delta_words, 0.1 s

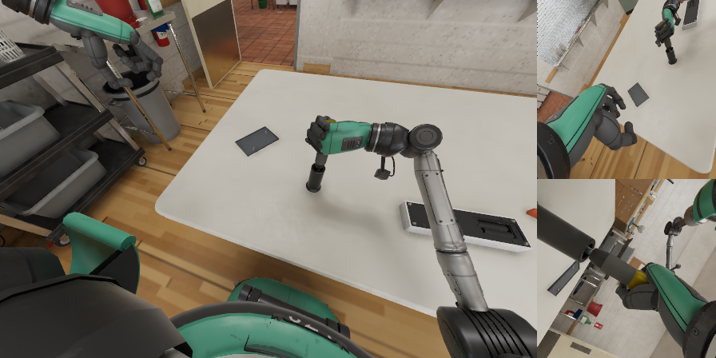R 89 303 370, -50 15 85, -86 2 -51, 0, tips 35 63 103, 20 36 70, 6 36 69, -10 32 63, -22 33 59. L -272 177 376, 0 100 0, -86 0 -50, 16, tips 17 -25 106, 17 -68 108, 6 -43 74, -10 -41 66, -21 -40 59. Base. Head 20 46. Camera 493, -4 81 58, 100 5 0

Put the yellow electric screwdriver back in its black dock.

R left 1 down 5 tipaway 0t499503498i502508485m500510488r498511491l500507492 L right 0t500500500i500500500m500500500l500500500 B500500500
